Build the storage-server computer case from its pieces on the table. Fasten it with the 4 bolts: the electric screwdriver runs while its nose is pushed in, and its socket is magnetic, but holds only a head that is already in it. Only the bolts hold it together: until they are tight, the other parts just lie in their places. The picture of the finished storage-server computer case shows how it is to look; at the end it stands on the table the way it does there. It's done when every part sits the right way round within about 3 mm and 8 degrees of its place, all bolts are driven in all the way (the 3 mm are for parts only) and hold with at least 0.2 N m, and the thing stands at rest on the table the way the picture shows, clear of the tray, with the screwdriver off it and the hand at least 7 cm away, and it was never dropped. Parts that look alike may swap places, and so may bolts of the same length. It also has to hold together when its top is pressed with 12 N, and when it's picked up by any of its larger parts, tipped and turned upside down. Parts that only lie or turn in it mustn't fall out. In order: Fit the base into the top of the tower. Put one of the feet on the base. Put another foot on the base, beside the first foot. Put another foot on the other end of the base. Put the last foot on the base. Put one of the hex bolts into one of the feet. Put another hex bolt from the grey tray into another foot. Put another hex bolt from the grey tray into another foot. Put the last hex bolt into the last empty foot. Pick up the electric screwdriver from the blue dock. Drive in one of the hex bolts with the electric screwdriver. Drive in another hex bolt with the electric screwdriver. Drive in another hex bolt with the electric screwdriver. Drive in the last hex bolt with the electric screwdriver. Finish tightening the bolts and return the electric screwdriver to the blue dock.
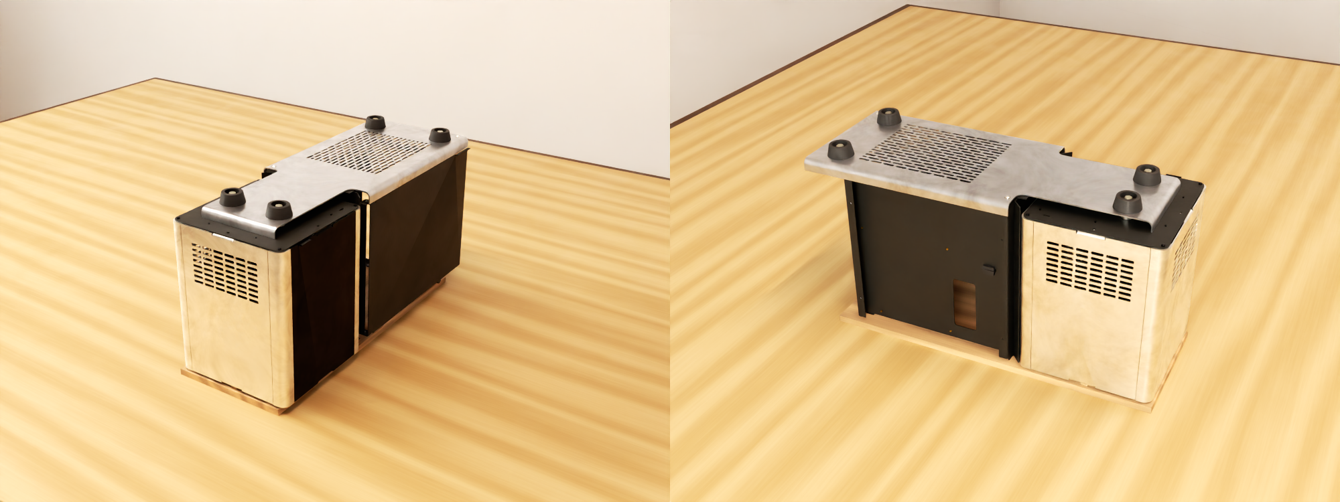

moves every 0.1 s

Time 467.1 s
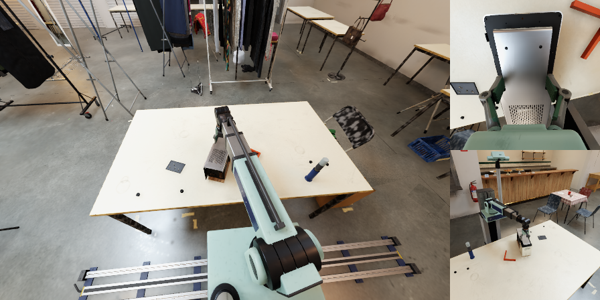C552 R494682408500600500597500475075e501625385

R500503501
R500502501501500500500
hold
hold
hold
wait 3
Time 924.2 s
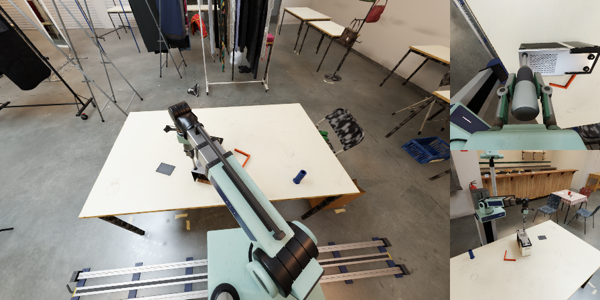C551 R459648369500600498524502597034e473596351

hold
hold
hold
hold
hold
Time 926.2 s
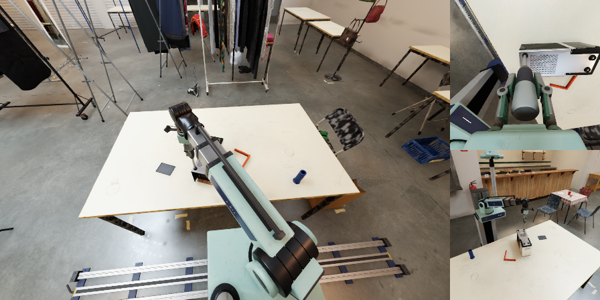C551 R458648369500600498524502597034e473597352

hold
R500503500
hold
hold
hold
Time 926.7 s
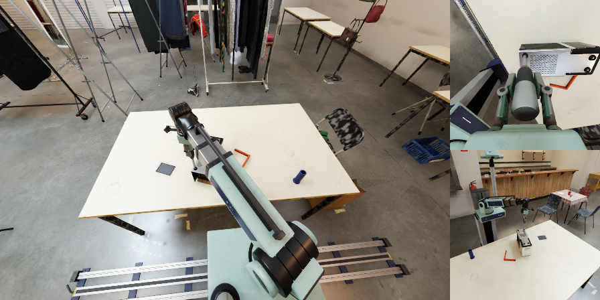C551 R458648369500600498524502597034e473597352

hold
hold
hold
hold
hold
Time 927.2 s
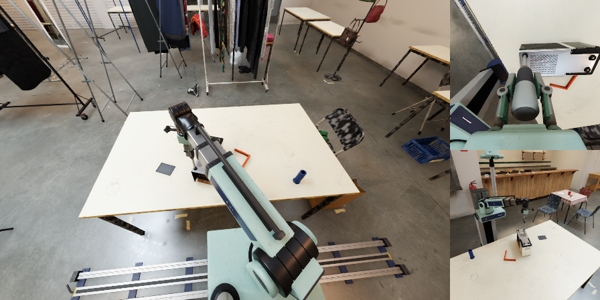C551 R458648369500600498524502597034e473597352

hold
hold
hold
hold
hold
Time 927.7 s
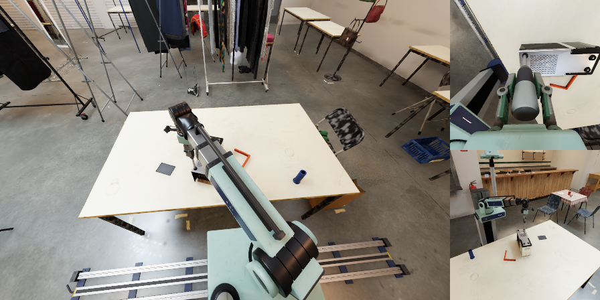C551 R458648369500600498524502597034e473597352

R501503500
hold
hold
hold
hold
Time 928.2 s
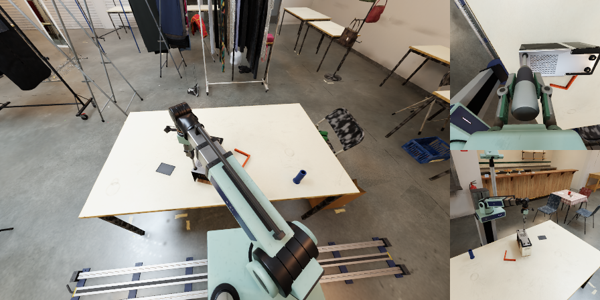C551 R458649369500600498524502597034e473597352

hold
hold
hold
hold
hold
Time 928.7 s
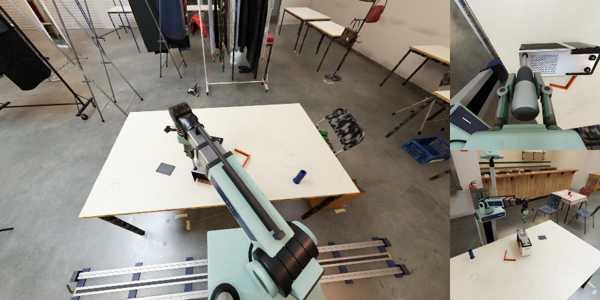C551 R458649369500600498524502597034e473597352

hold
hold
hold
hold
hold
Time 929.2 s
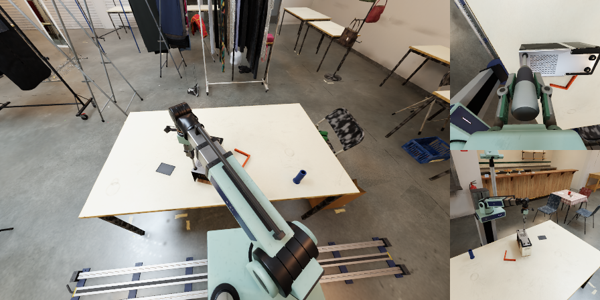C551 R458649369500600498524502597034e473597352

hold
hold
hold
hold
hold
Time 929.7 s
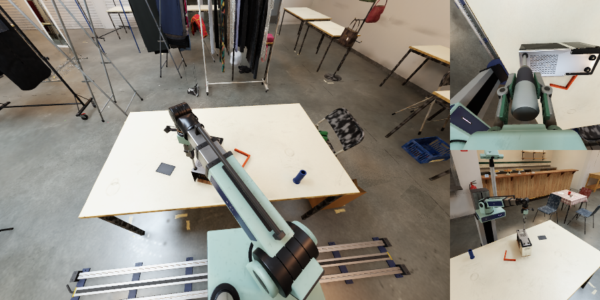C551 R458649369500600498524502597034e473597352

hold
hold
hold
hold
R500500500
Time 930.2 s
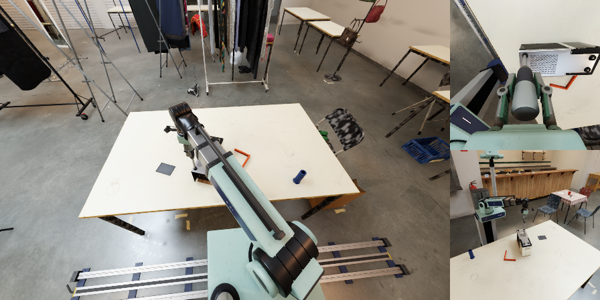C551 R458649369500600498524502597034e473597352

R500497500
R500495500
R501494501
R501494500
R501493500
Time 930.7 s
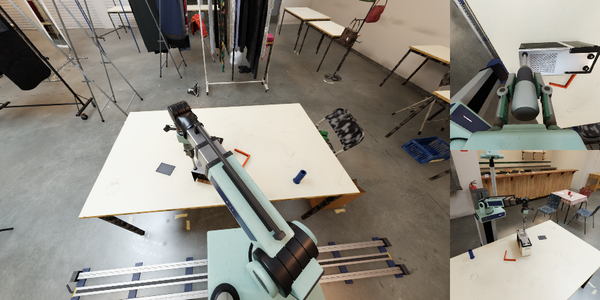C551 R459647369501600498524502597034e473595351

R501492499
R502490499501500500500
R503489498
R504488498502500500500
R503490498
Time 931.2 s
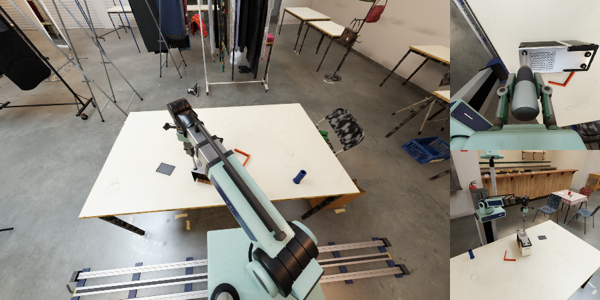C551 R460643369501600500524500597034e474593350

R502492498
hold
R501498499
hold
hold
R500499500
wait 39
R499502500
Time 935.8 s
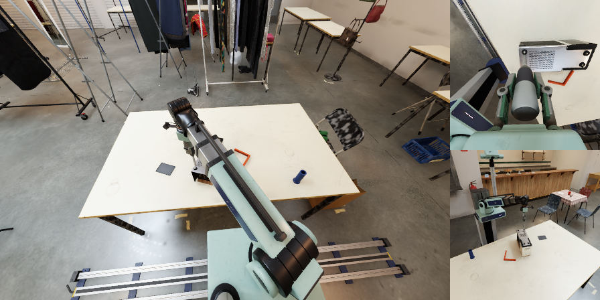C551 R460642368501600500524500597034e474591349

R497505500
R494510500
R493513501
R494512501
R496508501
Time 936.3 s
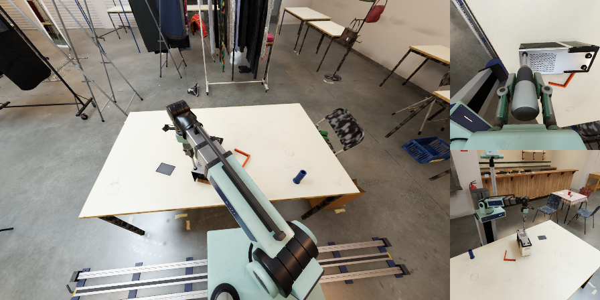C551 R458645368501600500524500597034e473594350

hold
R499501500
hold
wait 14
R501499501499500500500
R502499501
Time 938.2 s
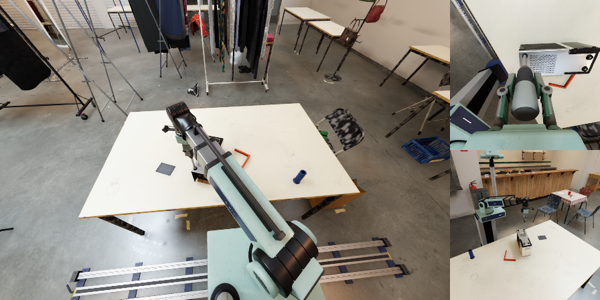C551 R458647369501600500524500597034e472595350

hold
hold
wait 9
R500500500
R500501500
R500503500
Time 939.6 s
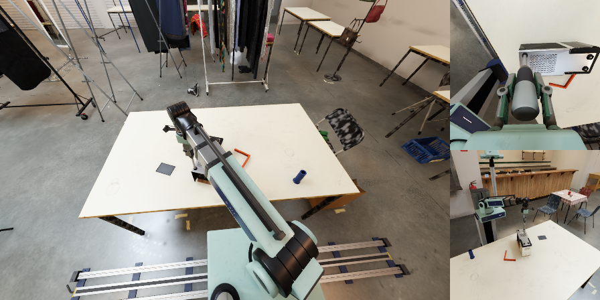C551 R458647369501600499524501597034e473596350

R500503500
hold
hold
R500499500
hold
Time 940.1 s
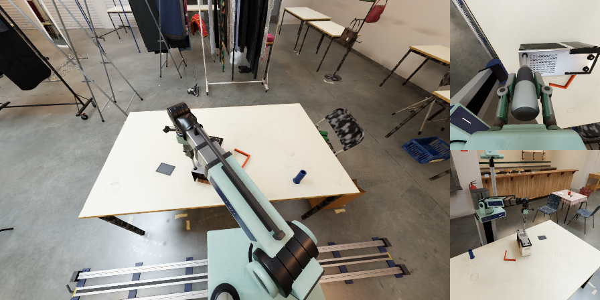C551 R458648369501600499524501597034e473596351

hold
hold
hold
hold
hold
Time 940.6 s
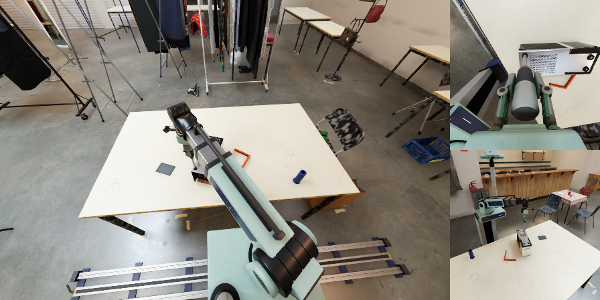C551 R458648369501600499524501597034e473596350

hold
hold
hold
hold
R501499500500500499500
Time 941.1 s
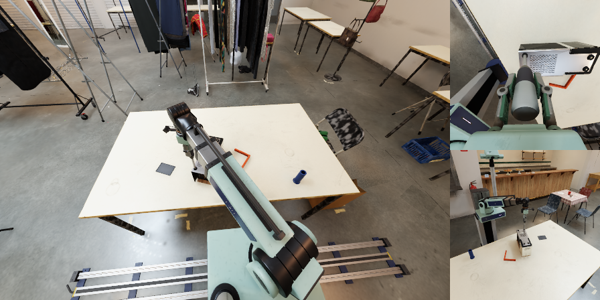C551 R458648369501600499524501597034e473596350

R501500500
hold
hold
hold
hold
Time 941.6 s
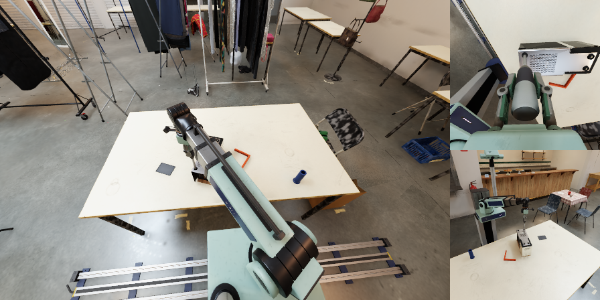C551 R458648369502600499524500597034e472596351

hold
hold
hold
hold
hold
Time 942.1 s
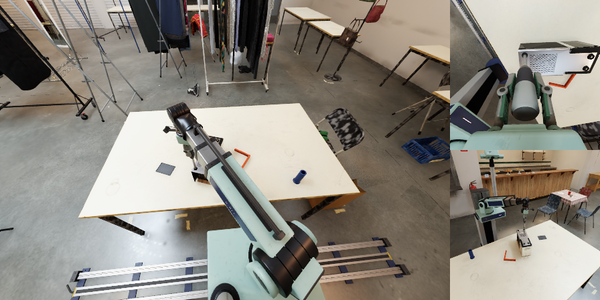C551 R458648369502600499524500597034e472596350

R500500500
R501502500
R500503500
R500504500
hold
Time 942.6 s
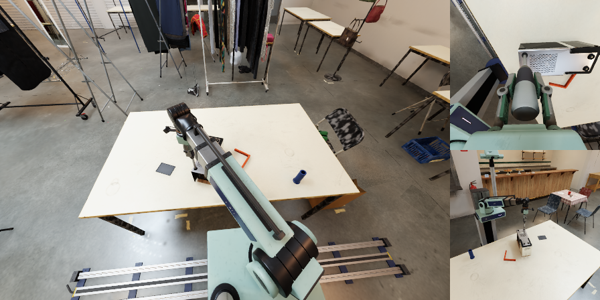C551 R458648369501600499524500597034e472597351

hold
R500502500
hold
hold
R500503500
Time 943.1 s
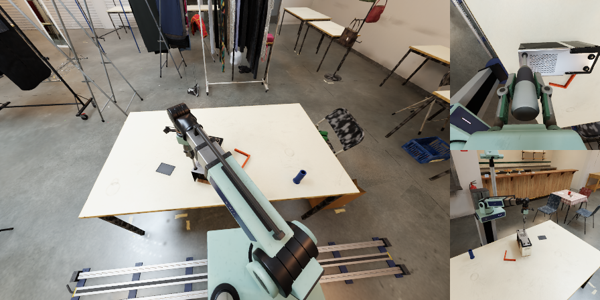C551 R458649369502600499524500597034e472597351

hold
hold
hold
hold
hold
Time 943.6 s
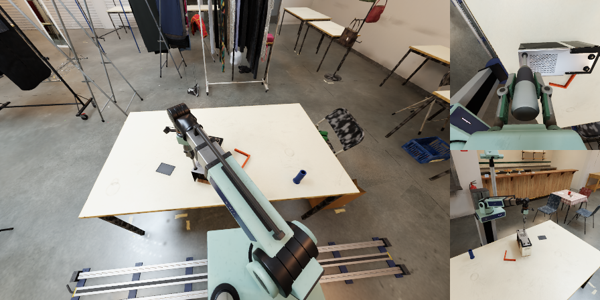C551 R458649369502600499524500597034e472597351

hold
hold
hold
hold
hold
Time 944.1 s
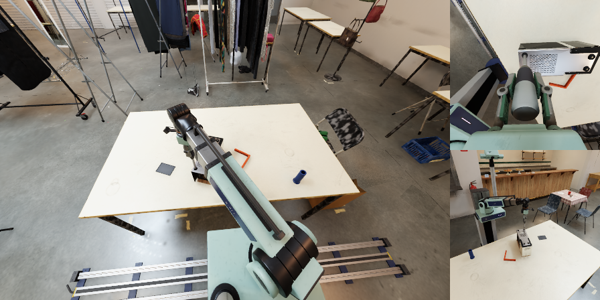C551 R458649369502600499524500597034e472597351

hold
hold
hold
hold
hold
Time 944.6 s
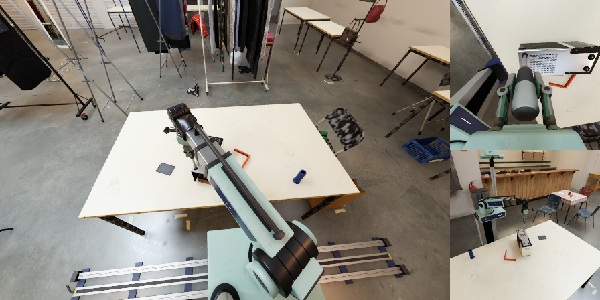C551 R458649369502600499524500597034e472597351

R500503500
hold
hold
R500503500
hold
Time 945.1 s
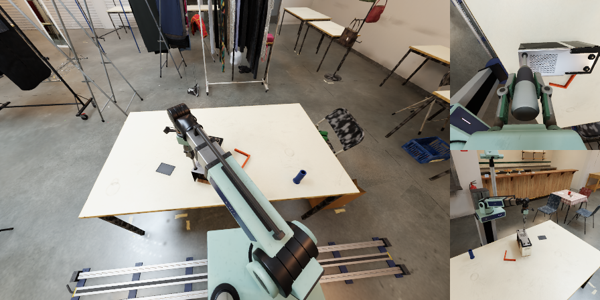C551 R458649369502600499524500597034e472597351

hold
R500504500
hold
R500503500
hold
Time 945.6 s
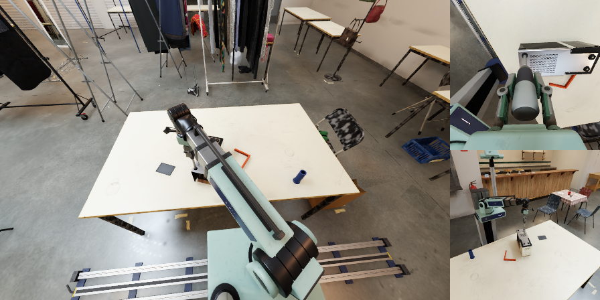C551 R458649369502600499524500597034e472597351

hold
R500503500
hold
R500504500
hold
